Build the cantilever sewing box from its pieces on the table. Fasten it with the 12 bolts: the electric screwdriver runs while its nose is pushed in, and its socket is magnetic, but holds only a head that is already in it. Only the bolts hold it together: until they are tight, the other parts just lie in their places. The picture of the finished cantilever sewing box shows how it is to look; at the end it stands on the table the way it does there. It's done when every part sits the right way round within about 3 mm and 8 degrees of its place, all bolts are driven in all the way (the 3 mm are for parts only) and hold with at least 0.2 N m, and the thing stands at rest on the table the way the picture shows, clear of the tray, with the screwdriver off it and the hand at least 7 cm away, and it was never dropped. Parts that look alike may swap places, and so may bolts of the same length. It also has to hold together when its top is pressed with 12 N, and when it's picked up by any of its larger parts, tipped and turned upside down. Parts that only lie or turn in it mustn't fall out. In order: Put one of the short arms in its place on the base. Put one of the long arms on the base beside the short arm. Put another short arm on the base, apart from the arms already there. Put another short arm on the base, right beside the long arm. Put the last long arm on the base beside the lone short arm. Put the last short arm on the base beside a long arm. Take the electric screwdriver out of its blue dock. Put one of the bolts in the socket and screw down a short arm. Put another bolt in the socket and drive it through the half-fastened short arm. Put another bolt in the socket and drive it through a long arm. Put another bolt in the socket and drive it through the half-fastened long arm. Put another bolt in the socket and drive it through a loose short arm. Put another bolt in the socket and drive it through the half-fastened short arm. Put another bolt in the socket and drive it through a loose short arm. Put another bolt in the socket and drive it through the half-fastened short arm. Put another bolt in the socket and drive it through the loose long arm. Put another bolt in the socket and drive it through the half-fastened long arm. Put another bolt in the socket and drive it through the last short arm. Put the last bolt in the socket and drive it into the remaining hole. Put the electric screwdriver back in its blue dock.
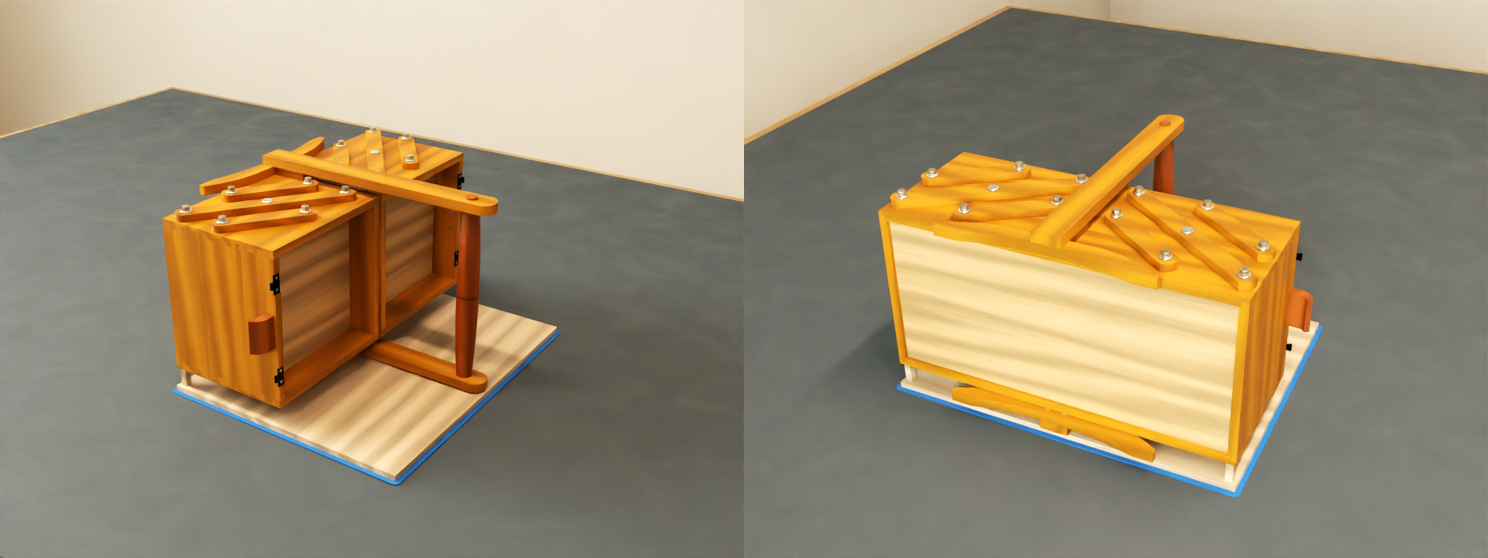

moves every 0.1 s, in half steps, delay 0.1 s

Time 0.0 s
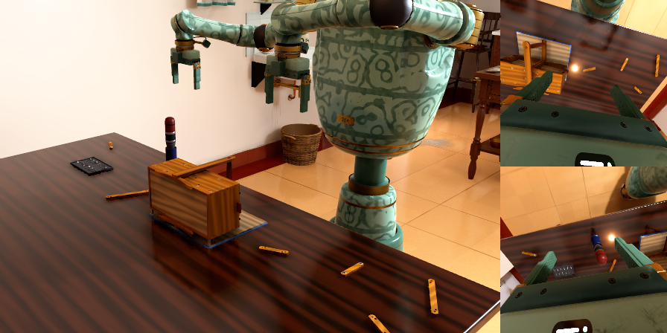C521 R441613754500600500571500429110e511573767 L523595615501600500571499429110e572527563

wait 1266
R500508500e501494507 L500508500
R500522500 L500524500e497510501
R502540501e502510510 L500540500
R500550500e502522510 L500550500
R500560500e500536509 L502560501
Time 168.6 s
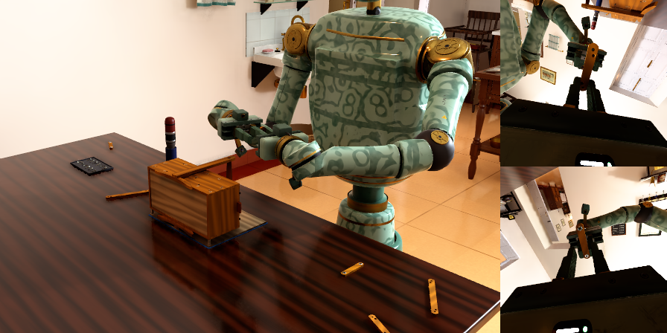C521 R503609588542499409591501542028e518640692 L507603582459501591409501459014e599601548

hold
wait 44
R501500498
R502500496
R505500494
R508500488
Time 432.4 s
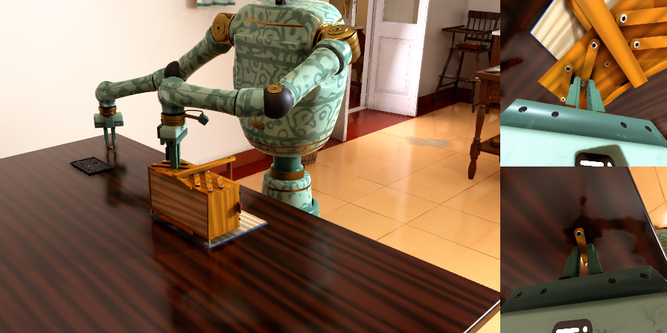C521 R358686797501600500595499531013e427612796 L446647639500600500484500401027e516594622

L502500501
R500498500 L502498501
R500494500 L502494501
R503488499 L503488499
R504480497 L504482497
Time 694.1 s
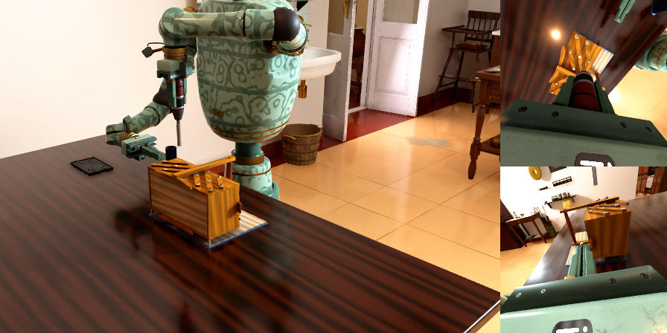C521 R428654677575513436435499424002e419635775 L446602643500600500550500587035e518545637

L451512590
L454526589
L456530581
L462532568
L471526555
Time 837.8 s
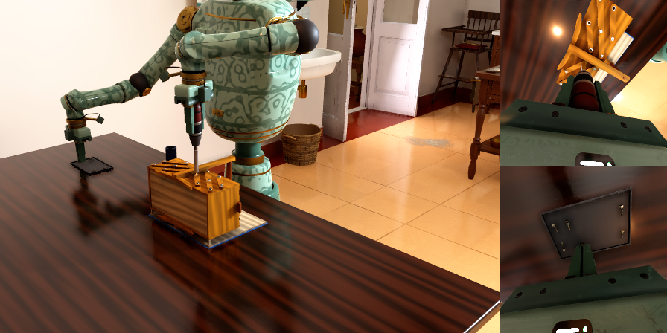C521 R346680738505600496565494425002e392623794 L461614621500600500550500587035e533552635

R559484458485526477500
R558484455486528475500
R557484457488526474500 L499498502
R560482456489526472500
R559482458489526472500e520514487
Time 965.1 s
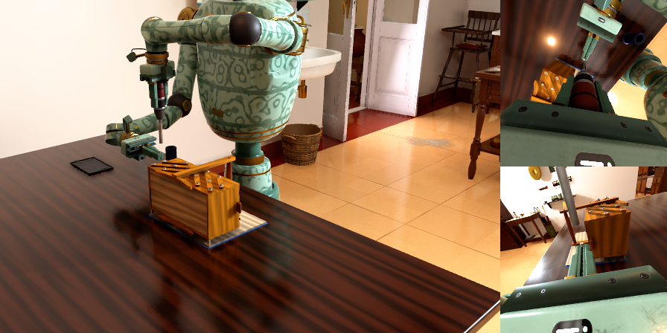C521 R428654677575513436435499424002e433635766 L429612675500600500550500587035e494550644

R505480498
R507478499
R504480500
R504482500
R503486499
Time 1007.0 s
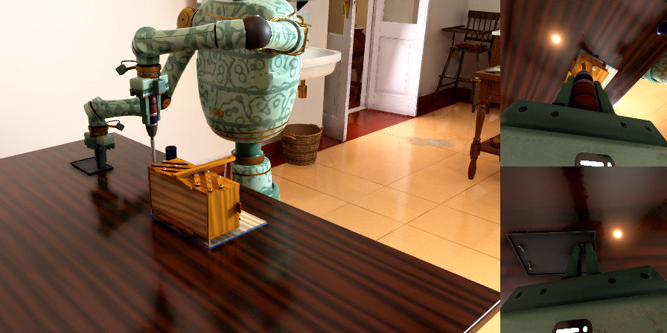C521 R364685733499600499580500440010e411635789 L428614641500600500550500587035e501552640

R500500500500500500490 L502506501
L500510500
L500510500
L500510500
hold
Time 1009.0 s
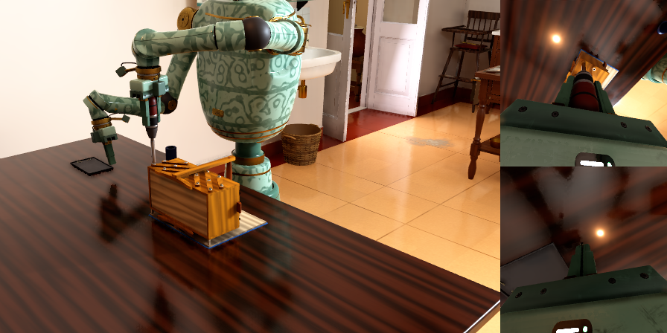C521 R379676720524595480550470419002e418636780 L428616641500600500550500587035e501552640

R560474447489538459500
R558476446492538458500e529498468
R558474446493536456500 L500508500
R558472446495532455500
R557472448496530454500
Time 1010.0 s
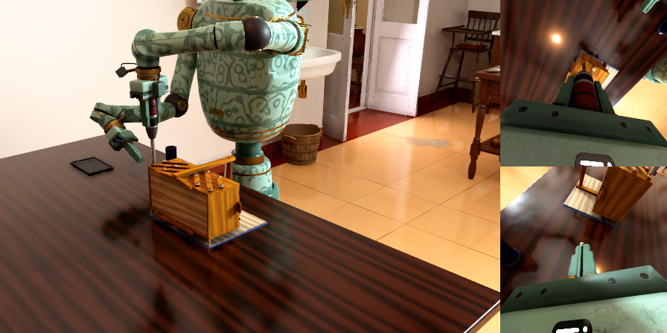C521 R409663693565554446463461416002e429636768 L428616641500600500550500587035e500553640

R555472451503518448500
R554472453506516447500e511498492 L500508500
R552472454505512449500e504500497
R544476459504510455500e497502501 L500508500
R533482469504508464500
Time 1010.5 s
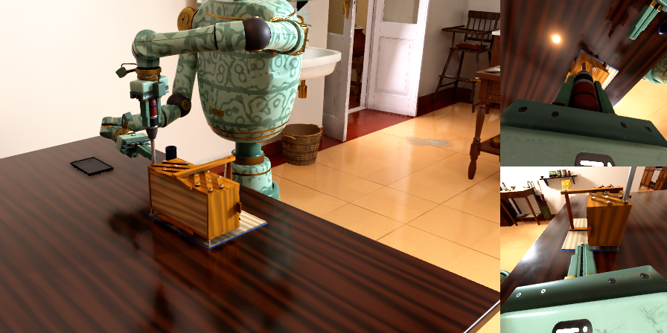C521 R424656681575524438439488422002e432635766 L428616641500600500550500587035e501553640

R521488479503506475500 L500508500
R512492488502502487500e500500500
R507498495500500496500
R500500500 L500508500
hold
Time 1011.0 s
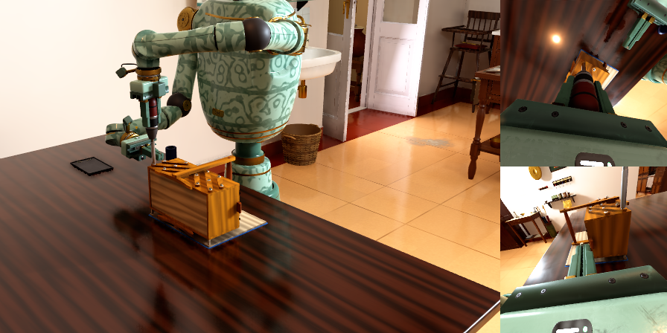C521 R428654677576513436435499424002e433635766 L428616641500600500550500587035e501553640

hold
hold
hold
L500508500
hold
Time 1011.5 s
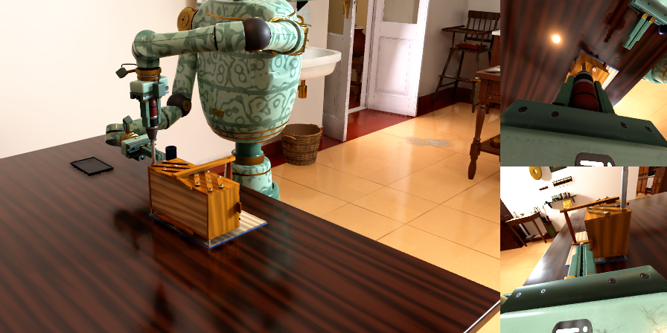C521 R428654677576513436435499424002e433635766 L428617641500600500550500587035e501553640

hold
hold
L500504500
L502502501
L502498501
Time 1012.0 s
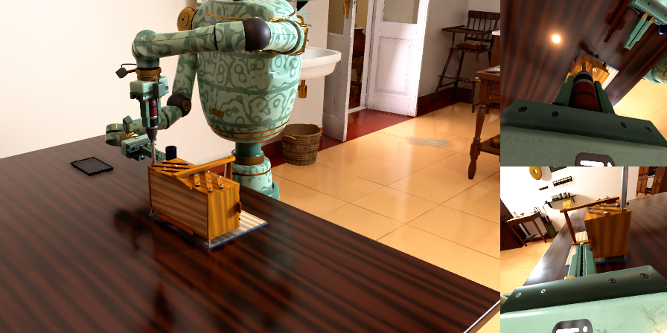C521 R428654677576513436435499424002e433635766 L428616641500600500550500587035e501553640

hold
R500498500 L502504501
L500508500
L500510500
L500510500
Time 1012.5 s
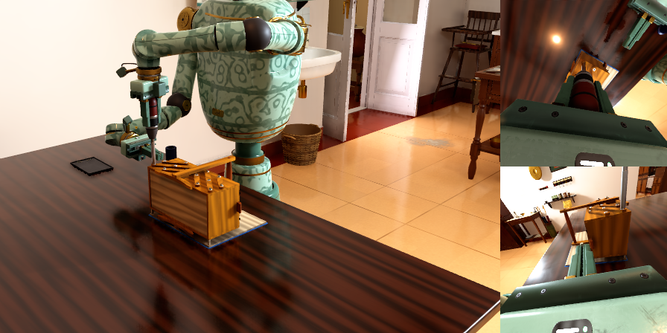C521 R428654677576513436435499424002e433635766 L428616641500600500550500587035e501553640

hold
hold
hold
hold
hold
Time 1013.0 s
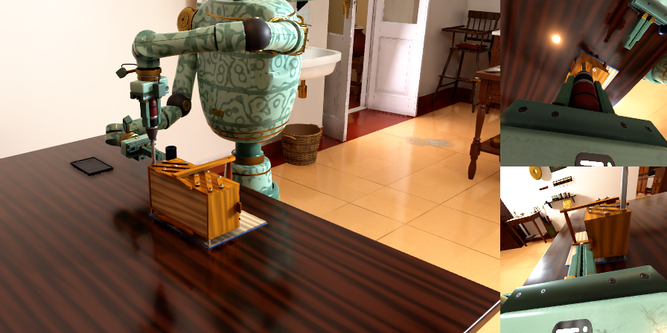C521 R428654677576513436435499424002e433635766 L428617641500600500550500587035e501553640

hold
hold
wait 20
L500504500
L500500500
L500494500
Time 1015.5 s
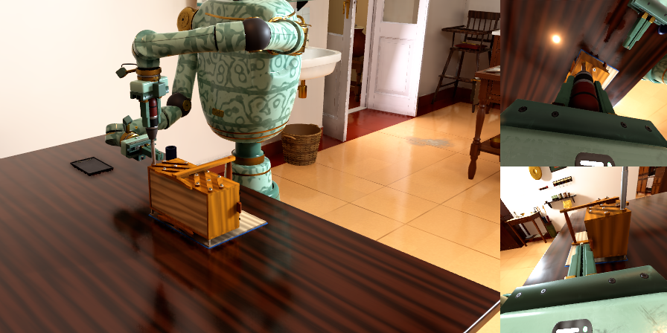C521 R428654677576513436435499424002e433635766 L428616641500600500550500587035e501553640

L501488503
L502482505
L501472512
L502474528
L501480543
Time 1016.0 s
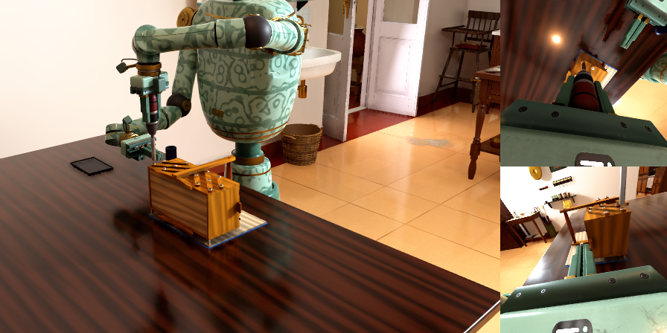C521 R428654677576513436436499424002e433635766 L428613642500600500550500587035e501551640

L500488563
L500494578
L502498590
L503498593
L503498584
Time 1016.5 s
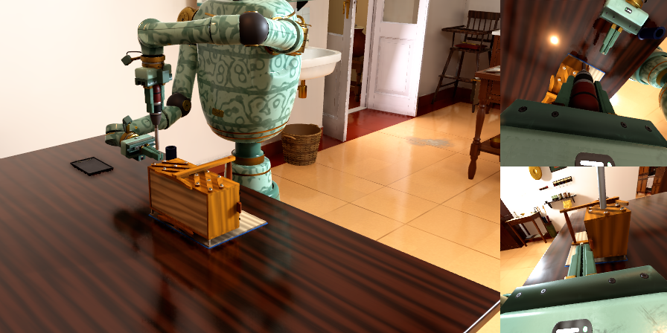C521 R428654677576513436436499424002e433635766 L429611661500600500550500587035e499549641

L501498570
L499500551
L500500531
L501498516
hold
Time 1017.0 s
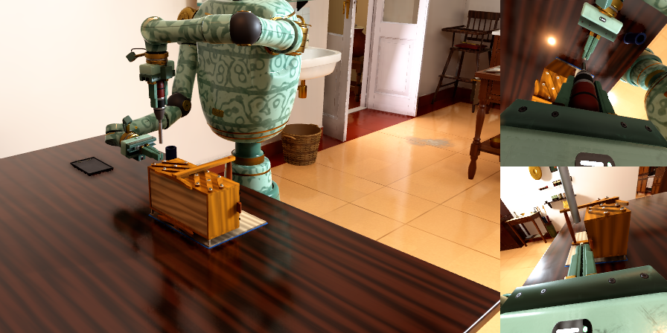C521 R428654677576513436435499424002e433635766 L429611675500600500550500587035e494549644

hold
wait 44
R502496501
R503494499
R503488499
R503484499e496502509
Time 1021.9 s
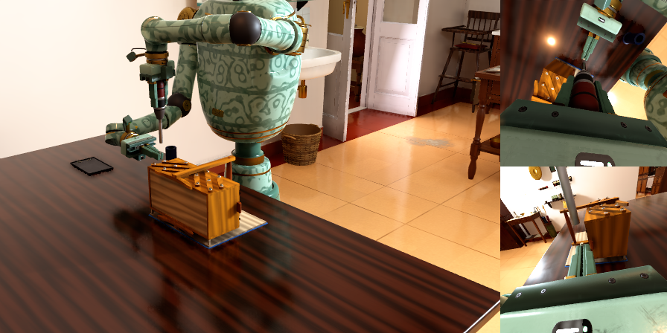C521 R428654677576513436435499424002e433635766 L429611675500600500550500587035e494549644

R504480500
R504480500e494504513
R505480498
R505482498
R503486499
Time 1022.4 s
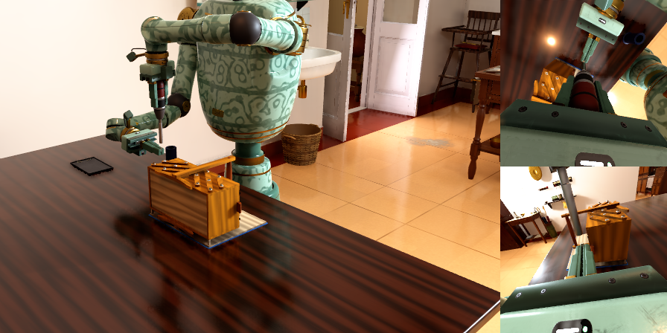C521 R429649676576513436435499424002e432636768 L429611675500600500550500587035e494549644

R502490501
R502492501
R502492501
R500492500
R500492500
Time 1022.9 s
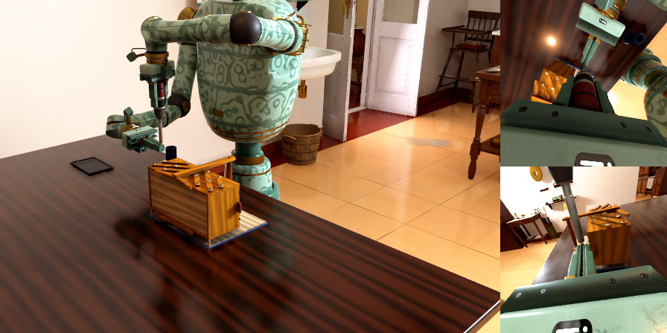C521 R429647676576513436435499424002e432636768 L429611675500600500550500587035e494549644

R500492500
R499492502
R500492500
R500490500
R502490501
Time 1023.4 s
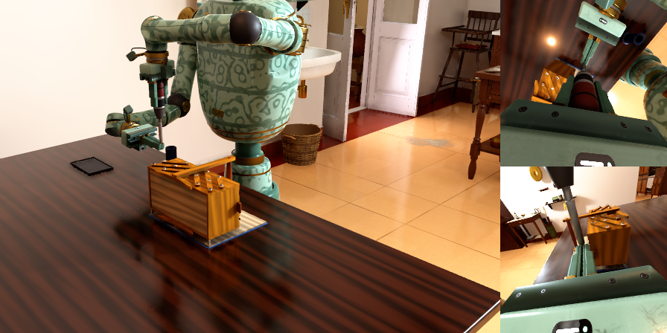C521 R429645676576513436436499424002e431636768 L429611675500600500550500587035e494549644

R502488501
R502488501
R500488500
hold
R500492500
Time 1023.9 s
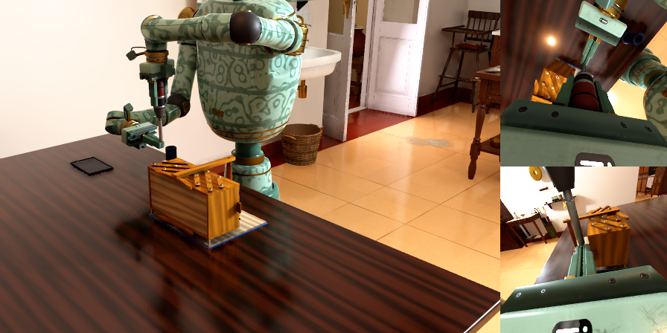C521 R429644676576514436435499424002e431636768 L429610675500600500550500587035e494549644

R502494501
hold
R502498501
R502500501
R502502501
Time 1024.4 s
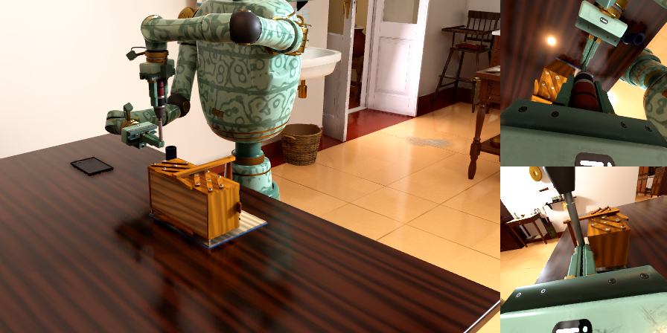C521 R429644676575513436435499424002e431636768 L429611675500600500550500587035e494549644

R502502501
R500502500
hold
hold
hold
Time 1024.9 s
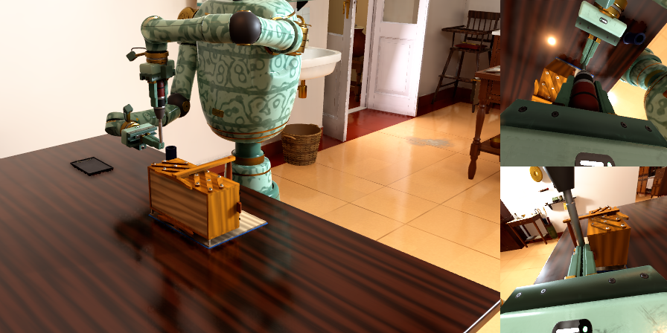C521 R429645676576513436435499424002e431636768 L429611675500600500550500587035e494549644

hold
hold
hold
R502498501
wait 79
R502500501500500500515
hold
hold
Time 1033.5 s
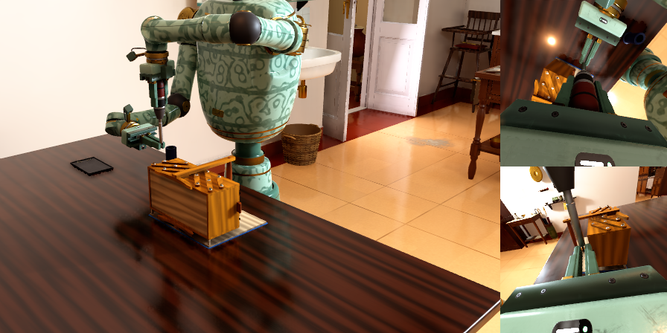C521 R429645676576513436435499424017e431636768 L429611675500600500550500587035e494549644

hold
R499500502
R498500504 L501494503
R494502508 L502488501
R489504513 L502482501
R484506514498500504500 L504480497
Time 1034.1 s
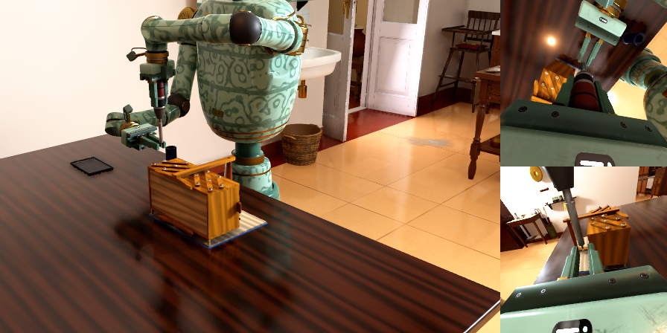C521 R429645676576513436435499424017e431636769 L429611675500600500550500587035e494549644

R480510519495498511500 L511478487
R476512522490496520500 L522478473
R472514524485492531500e483498507 L536482458
R471514528481488539500 L547488445
R470514530480486546500 L555492433
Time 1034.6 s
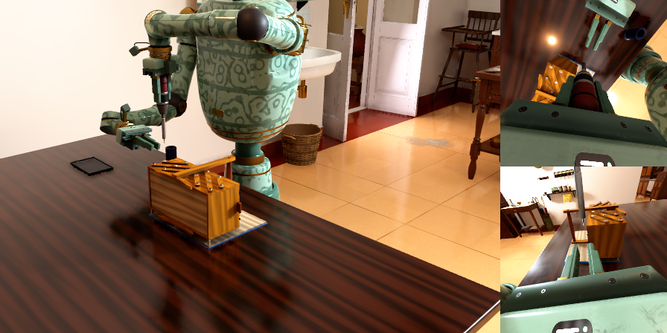C521 R423648681575519437439485422017e427636771 L433606670500600500550500587035e500546642

R468514529478484549503 L561494425
R468512529475482550500e482498509 L563496422
R470514530475480550496 L562496424
R468514529478478549500 L561496425
R465514530479474548500 L559496429
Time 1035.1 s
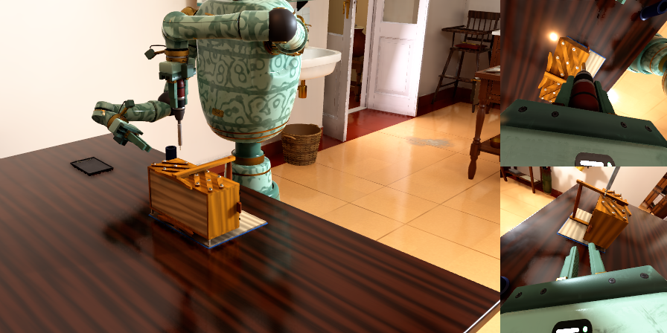C521 R414652689572539442466447422016e422636775 L448605650500600501550500587035e520546636

R465512530479472548500e479494506 L551498438
R467512531480472546500 L539500452
R467512531482470545500 L527502469
R466514532482466545503 L515504483
R467514531483464543500e483494503 L505506494
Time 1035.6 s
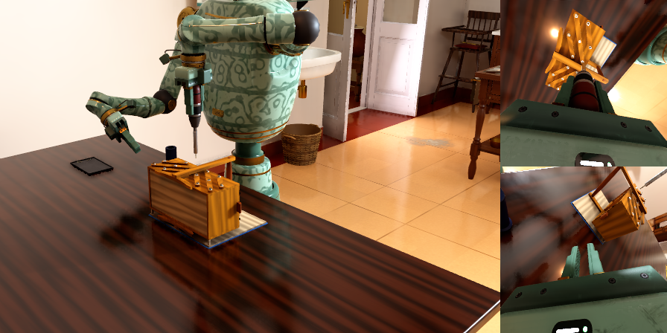C521 R405655696564558450512428431016e417635777 L460606636500600501550500587035e533547636

R464514532483462543497 L503506499
R467514531484462541500
R466514532487460540500 L501500503
R464512532488458539500e486494502
R463512531489456537500
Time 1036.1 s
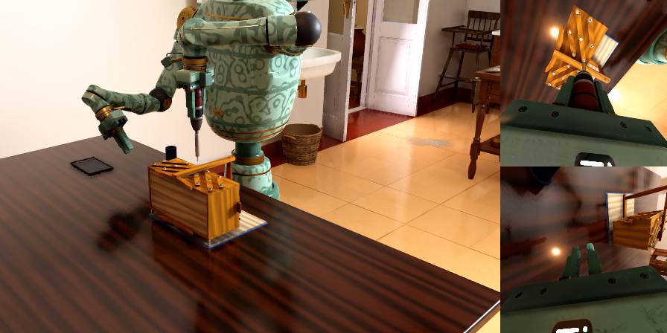C521 R396658704554574461559433455014e412633779 L461608635500600500550500587035e534548636

R464512529490456535500
R464512532492456534503
R464510532493454532500e470488521
R464510532495452533495
R464512532496450531500
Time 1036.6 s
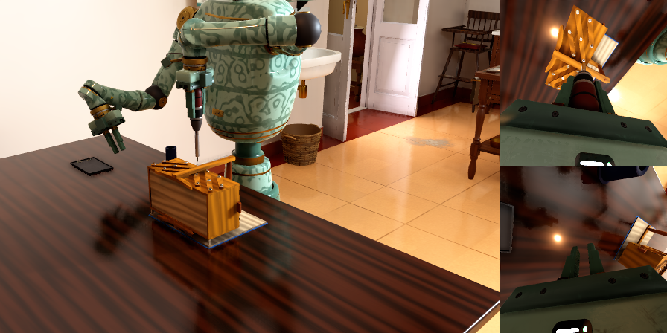C521 R387661711542587474589455491017e407631781 L461608635500600500550500587035e534548636

R466512532497450530500e480492513
R464510533498448526500e470486521
R464510532501448525500
R464510532501448525500
R464510532504448524503
